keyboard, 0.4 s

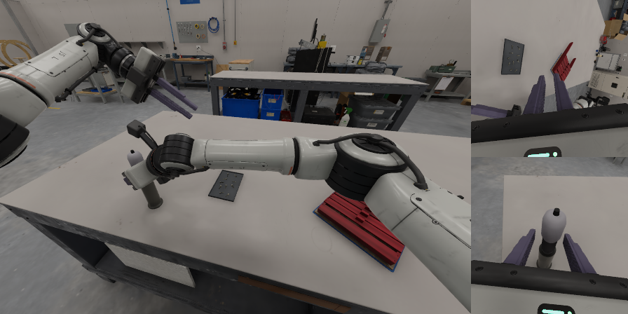R -284 310 356, -70 57 44, 53 0 85, 62. L -131 152 452, 79 62 -5, 61 -77 17, 19. Base. Camera 440, 0 57 82, 100 0 0

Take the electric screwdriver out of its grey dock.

R> w1 x53
